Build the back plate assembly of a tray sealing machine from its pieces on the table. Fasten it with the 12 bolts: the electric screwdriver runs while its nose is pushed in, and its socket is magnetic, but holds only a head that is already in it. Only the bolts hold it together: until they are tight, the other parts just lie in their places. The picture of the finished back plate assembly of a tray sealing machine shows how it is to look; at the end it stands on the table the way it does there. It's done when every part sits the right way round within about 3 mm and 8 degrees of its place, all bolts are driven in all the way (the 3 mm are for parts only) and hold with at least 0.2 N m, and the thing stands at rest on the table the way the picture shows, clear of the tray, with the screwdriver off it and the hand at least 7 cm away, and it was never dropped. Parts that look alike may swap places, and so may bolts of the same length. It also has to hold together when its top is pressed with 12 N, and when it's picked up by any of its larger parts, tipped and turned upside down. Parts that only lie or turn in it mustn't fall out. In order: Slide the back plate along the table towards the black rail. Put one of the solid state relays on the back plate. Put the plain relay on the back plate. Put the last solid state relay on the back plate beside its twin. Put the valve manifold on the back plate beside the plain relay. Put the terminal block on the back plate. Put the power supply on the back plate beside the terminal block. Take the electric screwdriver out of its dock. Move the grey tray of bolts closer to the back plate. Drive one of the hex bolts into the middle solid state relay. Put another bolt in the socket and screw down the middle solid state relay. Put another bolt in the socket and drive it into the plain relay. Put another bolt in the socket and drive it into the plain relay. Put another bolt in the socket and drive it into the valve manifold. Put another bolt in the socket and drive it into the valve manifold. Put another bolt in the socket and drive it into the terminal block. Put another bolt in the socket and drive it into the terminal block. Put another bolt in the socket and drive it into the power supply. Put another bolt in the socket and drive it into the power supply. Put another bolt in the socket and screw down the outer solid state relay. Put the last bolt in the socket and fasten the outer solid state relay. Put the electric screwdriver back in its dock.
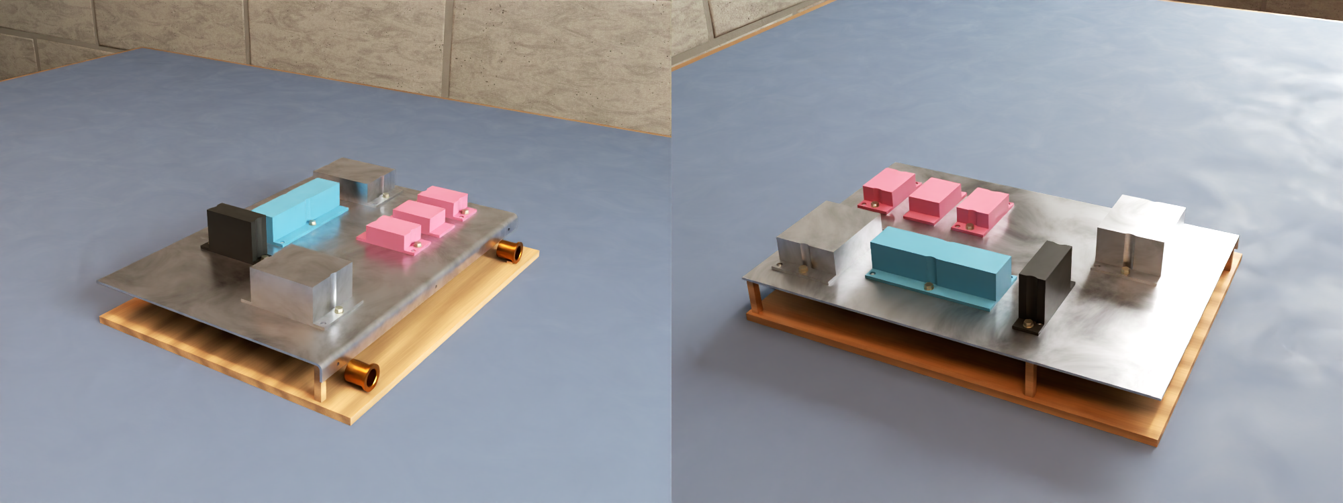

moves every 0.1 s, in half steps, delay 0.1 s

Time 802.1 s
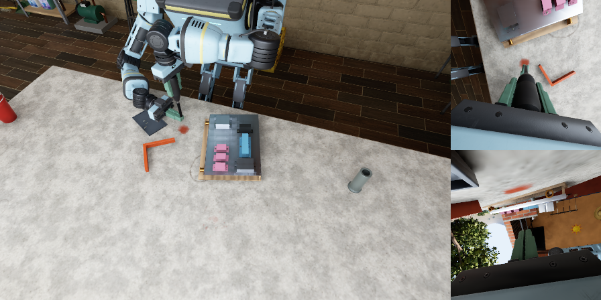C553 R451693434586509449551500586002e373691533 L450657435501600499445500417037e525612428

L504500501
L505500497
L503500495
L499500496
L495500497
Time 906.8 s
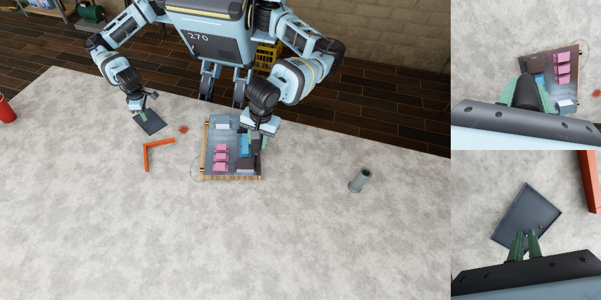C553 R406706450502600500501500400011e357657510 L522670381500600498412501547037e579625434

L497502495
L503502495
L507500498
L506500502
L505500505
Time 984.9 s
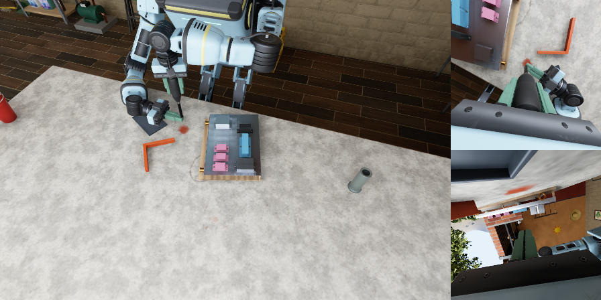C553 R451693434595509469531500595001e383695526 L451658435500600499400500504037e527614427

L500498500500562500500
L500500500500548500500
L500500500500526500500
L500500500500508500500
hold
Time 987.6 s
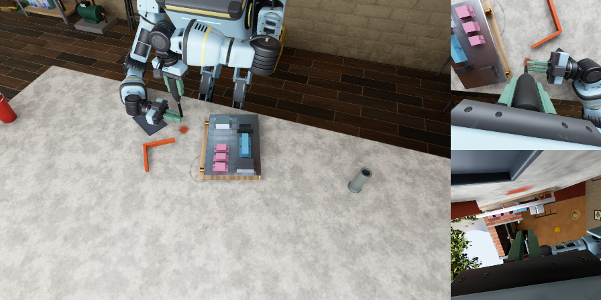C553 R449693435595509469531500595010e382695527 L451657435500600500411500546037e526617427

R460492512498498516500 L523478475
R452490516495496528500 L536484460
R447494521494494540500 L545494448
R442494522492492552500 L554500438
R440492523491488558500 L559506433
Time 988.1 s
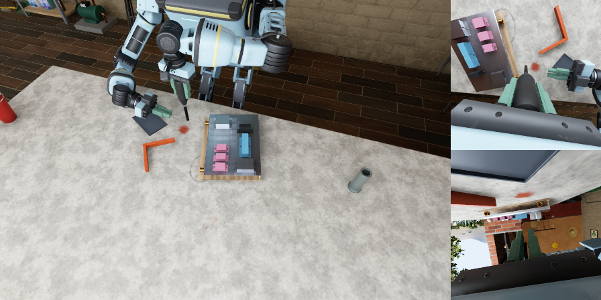C553 R437691439591532472526511596010e371688529 L460654425500600500411500546037e534614426

R436490524492484560500 L560506429498500499500
R434488524494484561500 L558506430e549502501
R433488526497482559500e463430484 L558506430
R435486526499478558500 L558506430
R431484525499476558500 L556504430
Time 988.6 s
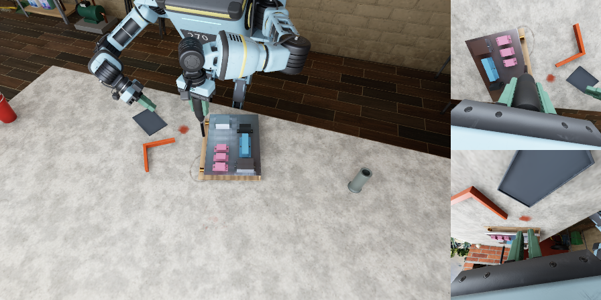C553 R419688446563575481500525597010e357670526 L476656405500600499411500546037e548616426

R431490527504474557500 L557512432
R429482527505472557500 L558506430
R431480525508472556500 L557510432
R441482521508474548500e490450477 L549516441
R452486518508478539500e488446482 L538522452
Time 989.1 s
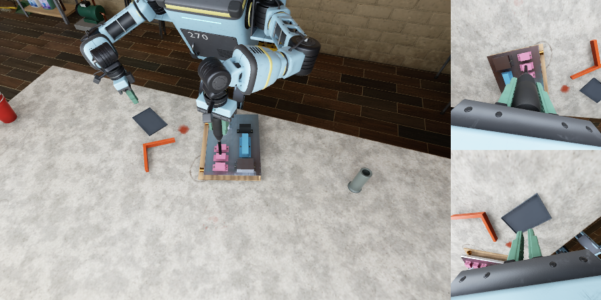C553 R400684453519598495465512593010e352655520 L492660386500600499411500546037e556618427

R463490513507484529500 L522526471
R477492508504490518500e496472493 L510526486
R491498504502496509500 L503522495
L500514500
R500500500 L499506502
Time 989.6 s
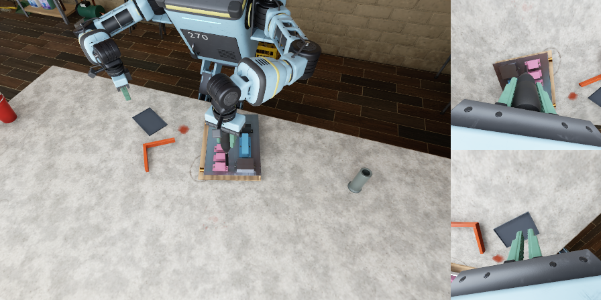C553 R393682456500600500454500589010e350646517 L496667380500600499411500546037e557621427

hold
hold
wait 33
L498500499
L496506501
L496508501
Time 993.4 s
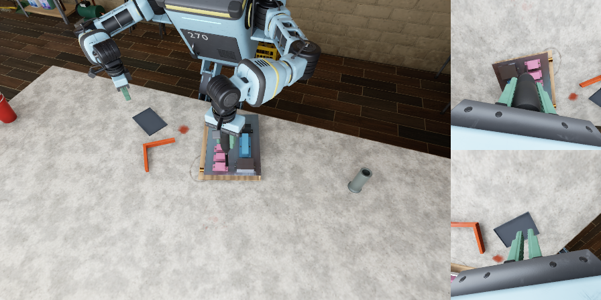C553 R393682455500600500454500589010e350646517 L496668380500600499411500546037e557622427

L498504501
L498502499
L499500498
L501500498
L502500499
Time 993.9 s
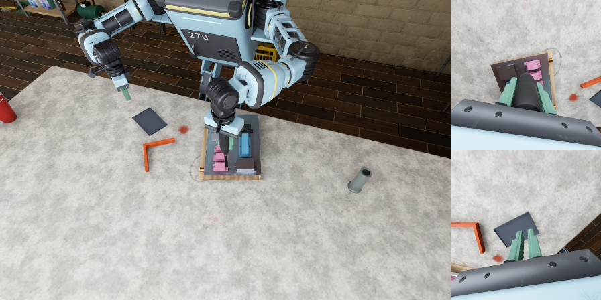C553 R393682455500600500454500589010e350646517 L495669380500600499411500546037e557623427

L503500503
L501500504
L499502504500500500500
L495502503
L494500500
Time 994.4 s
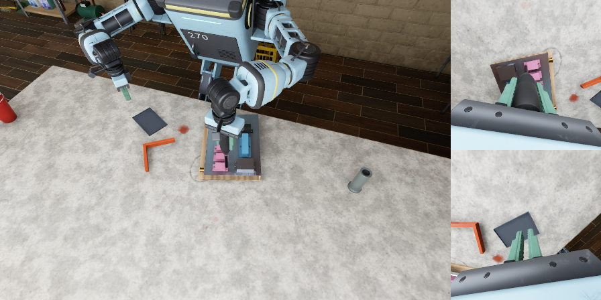C553 R393682455500600500454500589010e350646517 L496670381500600499411500546037e558623427

L495502497
L500500494
L503500495
L506500500
L505500505
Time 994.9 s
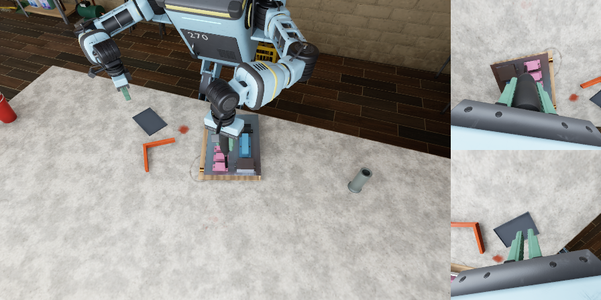C553 R393682456500600500454500589010e350646517 L496670380500600500411500546037e556623426

L500500506
L497500505
L495500503
L496500499
L499500498
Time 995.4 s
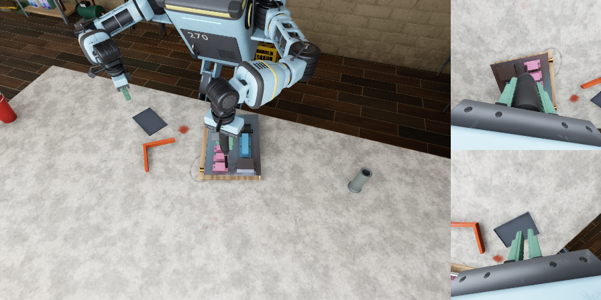C553 R393682455500600500454500589010e350646517 L495670381500600498411501546037e557623427

hold
L500500500
hold
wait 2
Le496538499
hold
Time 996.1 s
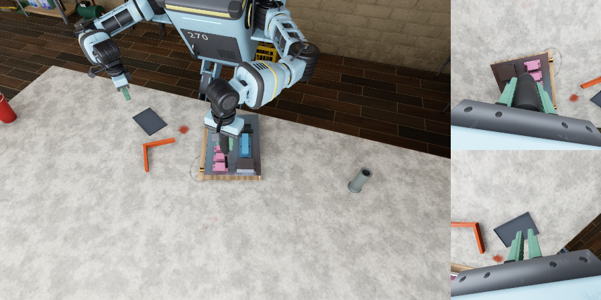C553 R393682456500600500454500589010e350646517 L495670380500600499411501546037e557623427

hold
hold
hold
L500502500
L500506500
L500510500
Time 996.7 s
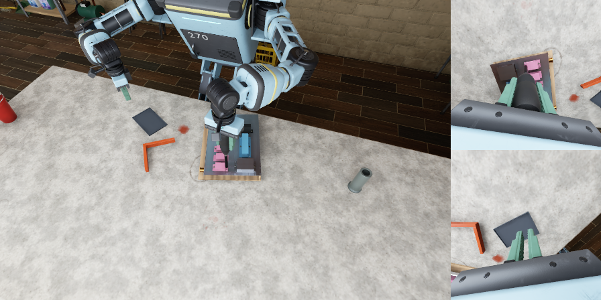C553 R393682456500600500454500589010e350646517 L496670380500600499411500546037e556628426

L500512500
hold
hold
L500508500
hold
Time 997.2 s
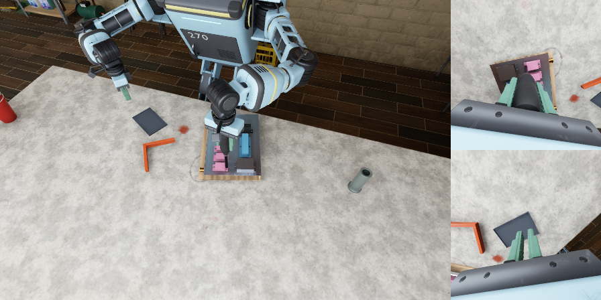C553 R393682456500600500454500589010e350646517 L496671381500600499411501546037e556628426

L500508500
L500510500
hold
L500510500
hold
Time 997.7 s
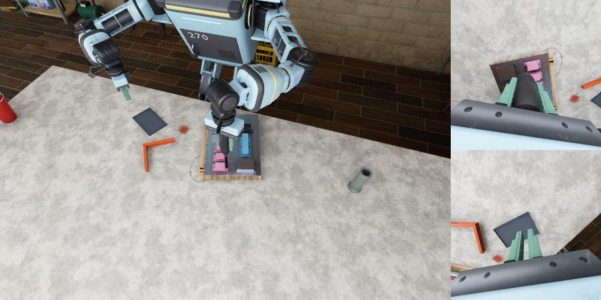C553 R393682456500600500454500589010e350646517 L496671381500600499411501546037e557628426

hold
hold
hold
hold
L500510500
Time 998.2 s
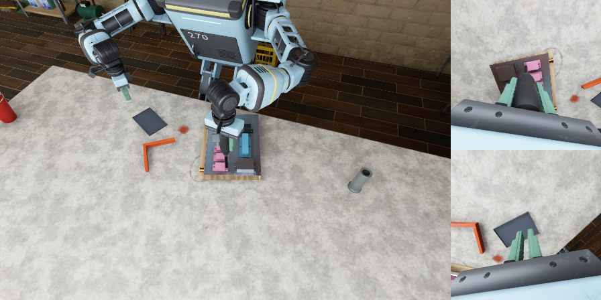C553 R393682456500600500454500589010e350646517 L496671381500600499411500546037e557629426

hold
hold
hold
hold
L500510500
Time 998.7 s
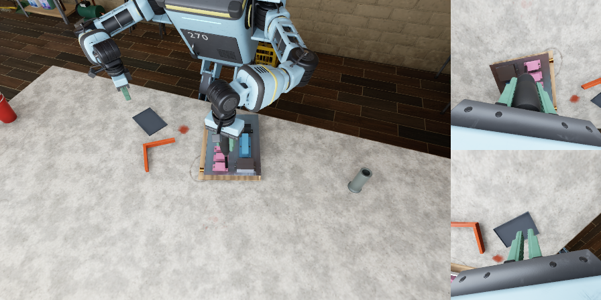C553 R393682456500600500454500589010e350646517 L496671381500600499411500546037e557629426

hold
hold
hold
hold
hold
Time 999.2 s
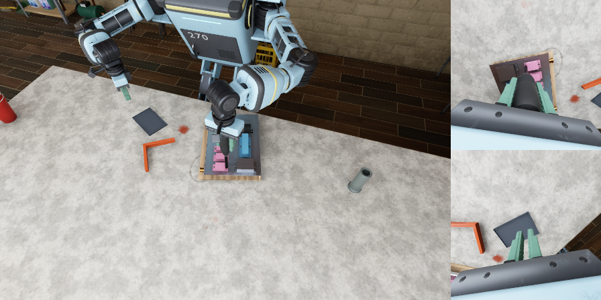C553 R393682456500600500454500589010e350646517 L496672381500600499411501546037e557629426

L500510500
hold
hold
hold
hold
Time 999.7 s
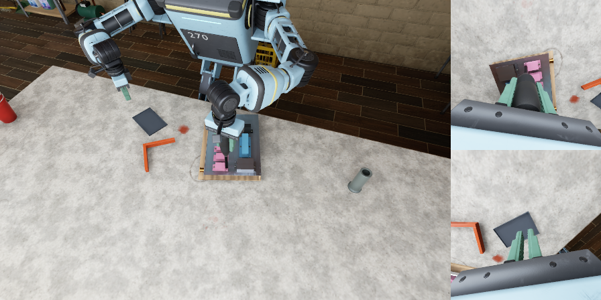C553 R393682456500600500454500589010e350646517 L496672380500600499411500546037e557629426

hold
hold
hold
hold
hold
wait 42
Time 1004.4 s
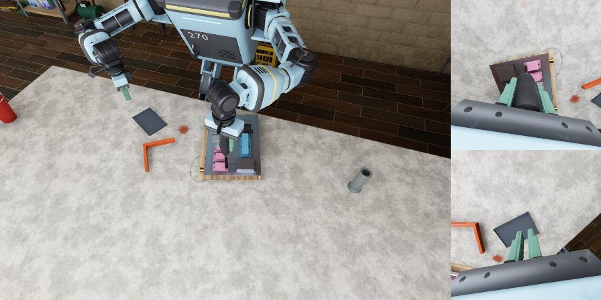C553 R393682456500600500454500589010e350646517 L496672381500600499411500546037e557629426

hold
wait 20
L500506500
L500504500
L500498500
L500488500
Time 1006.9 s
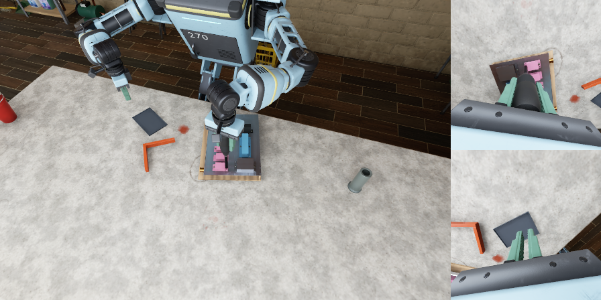C553 R393682456500600500454500589010e350646517 L496671381500600499411500546037e557629426

L502476501
L504454501
L506442500
L506440500
L506446500
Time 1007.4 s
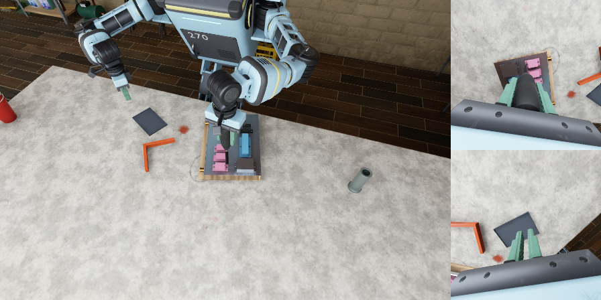C553 R393682456500600500454500589010e350646517 L497662380500600499411500546037e557625426

L504462501e499474502
L501478502
L500488500
hold
hold
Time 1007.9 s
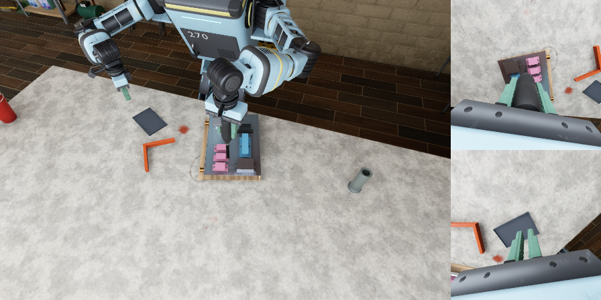C553 R393682456500600500454500589010e350646517 L497655381500600499411500546037e556620427

hold
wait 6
B500504500
B500510500
B500516500
B500521500
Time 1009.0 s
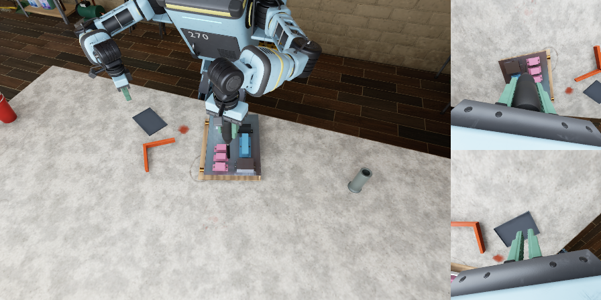C553 R394682455500600500454501589010e352646517 L498654380500600499411500546037e558620426

B500526499
B500529499
B500532499
B500534500
B500535500
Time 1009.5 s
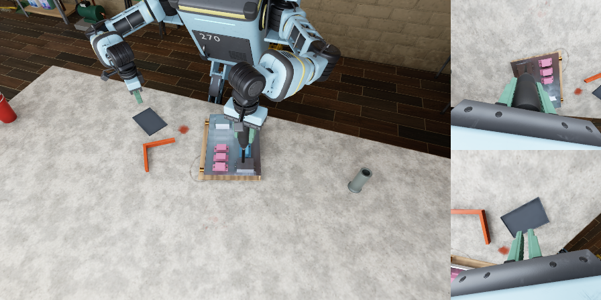C553 R408682450500600500454500589010e365646512 L512654375500600499411500546037e571620421

B500535499
B500534499
R500500500 B499532499
B499528500
B500525500
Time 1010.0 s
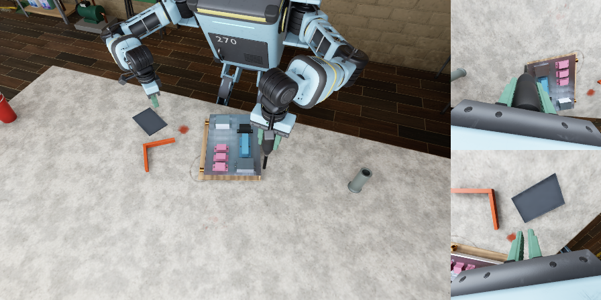C553 R426682443500600500454500589010e383646506 L530655368500600499412500547037e589620414

B500521500
B500516499
B500510499
B500505500
hold
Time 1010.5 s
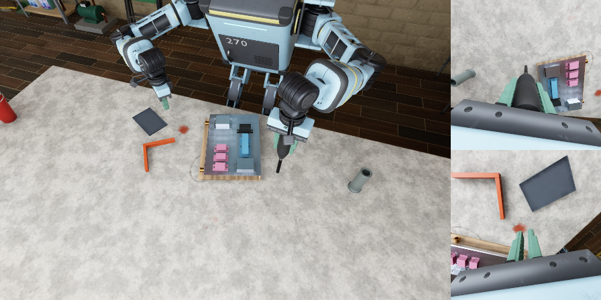C553 R436682440500600500455500589010e393646502 L540655364499600499412500547037e598620410

hold
hold
hold
hold
hold
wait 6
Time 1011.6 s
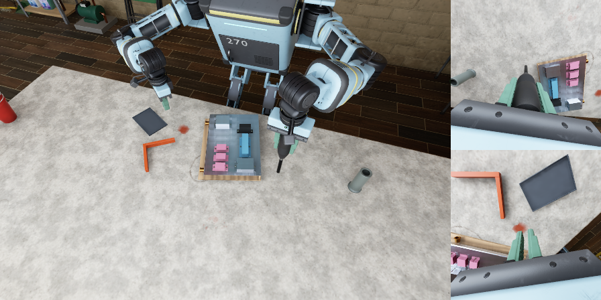C553 R436682440500600500455500589010e393646502 L540655364500600499412500547037e599620410

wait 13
L502496501
L510492501500496500500
L521486499500494500500e519486505
Re500500500 L540482498500488500500e533478509
L559478497500482500500
L575478497500478500500
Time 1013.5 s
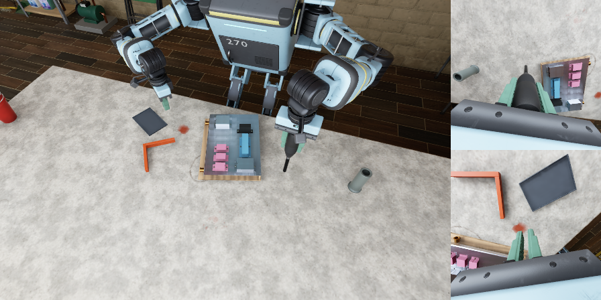C553 R436682440500600499455501589010e393646502 L546651364500600499408500540037e603618411

L587490498501476498500
L592490495500474500500
L596494497500474500500
L596498497500474500500
L594498496500474500500
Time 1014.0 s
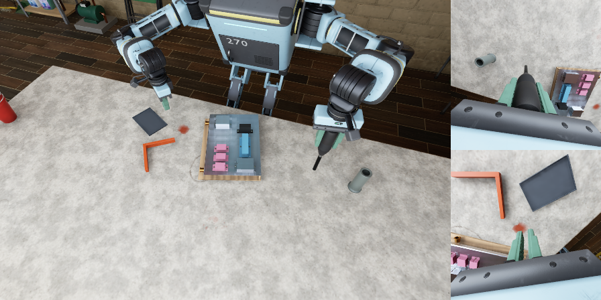C553 R436682440500600500455500589010e393646502 L571649363500600499402500517037e619617417

L594498498500474500500
L594498498500474500500
L594500498500474500500e544498530
Re500500500 L594500498501474498500
L583500497500478500500e533498525
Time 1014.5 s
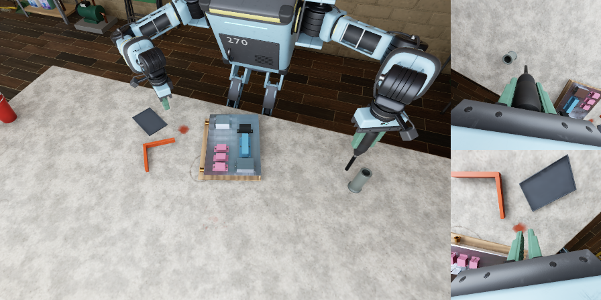C553 R436681440500600499455501589010e393645502 L597649362500600499400500492037e633619425

Re499506498 L568502500500482500500
L548492500498486499500e519494515
L532500502501490498500
L515492500
hold
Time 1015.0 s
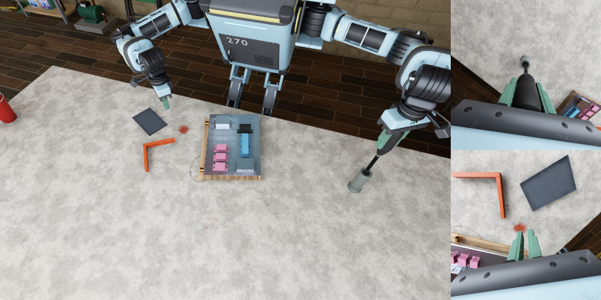C553 R436682440500600499455500589010e393645502 L612650362500600499402500478037e640619430

L500498500
hold
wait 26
L500500500
L502504499
L502510499
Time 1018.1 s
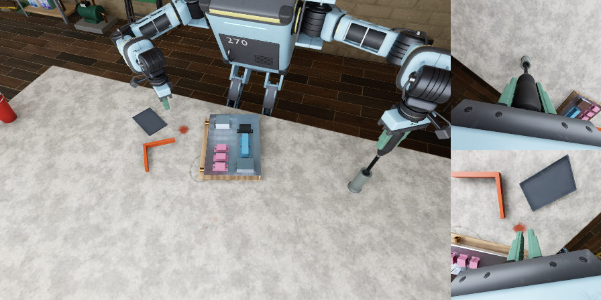C553 R436682440500600500455500589010e393645502 L612650362500600499402500478037e640619430

L502516501
L500520500
L500524500
L499528502
L499530502
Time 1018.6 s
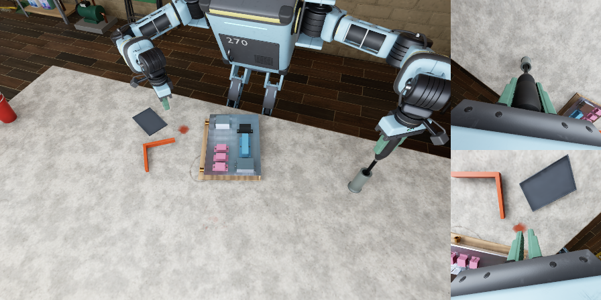C553 R436682440500600500455500589010e393645502 L612656362500600499402500478037e641621431

L499532502502500501500
L500534500
L500540500
L499542502
L499544502
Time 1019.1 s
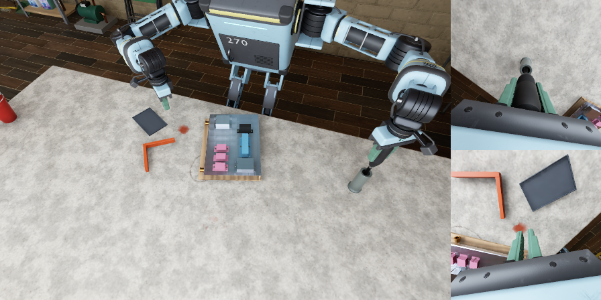C553 R436682440500600500455500589010e393645502 L612667362500600500402500478037e642624432

L500542500
L501536498
L501530498
L500520500
L500512500
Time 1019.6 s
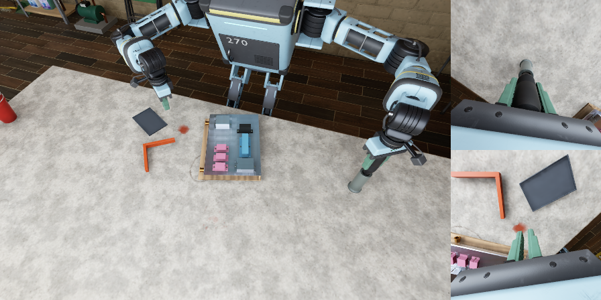C553 R436682440500600500455500589010e393645502 L612678362500600500402500478037e643627433

L500506500
hold
L500500500
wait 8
L500500500498500499525
hold
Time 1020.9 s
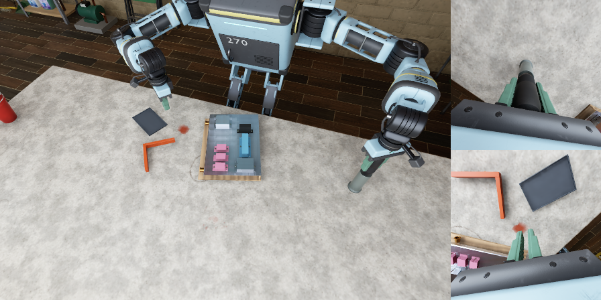C553 R436682440500600500455500589010e393645502 L612679362500600500402500478037e643628433

hold
hold
hold
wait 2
L500494500
L499484502
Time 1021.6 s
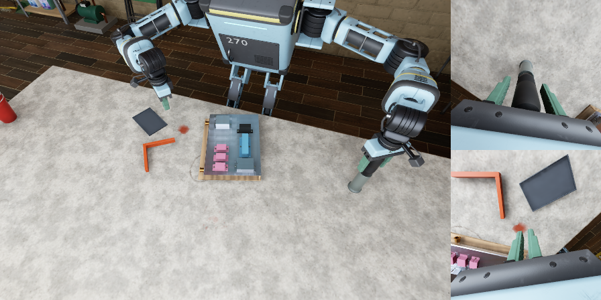C553 R436682440500600500455500589010e393645502 L612679362500600499402500478062e643628433

L499472502
L499462502
L500452500
L500446500
L500440500
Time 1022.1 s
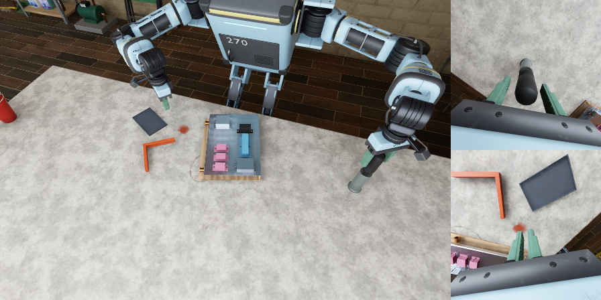C553 R436682440500600500455500589010e393645502 L612671362500600499402500478062e643626433

L500438500e492476492
L500442500
L500450500
L500464500
L498476499
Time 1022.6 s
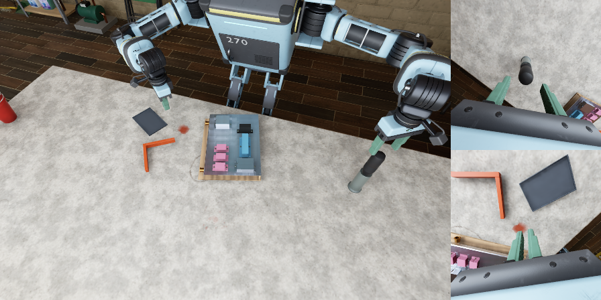C553 R436682440500600500455500589010e393645502 L612655362500600499402500478062e641621431

L500490500
hold
hold
L500500500
hold
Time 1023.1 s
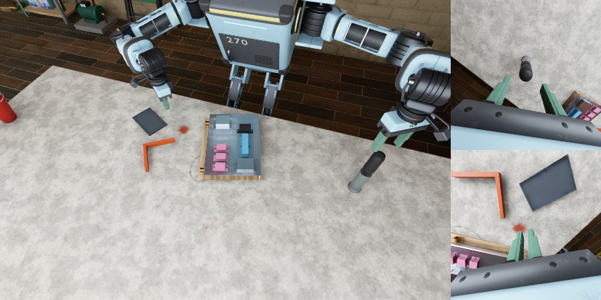C553 R436682440500600500455500589010e393645502 L612652362500600499402500478062e640620431

hold
hold
hold
hold
hold
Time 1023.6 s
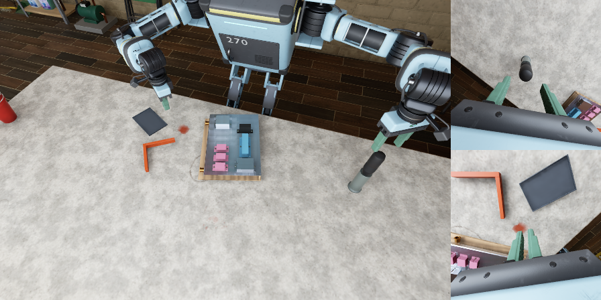C553 R436682440500600500455500589010e393645502 L612652362500600499402500478062e640620431

done
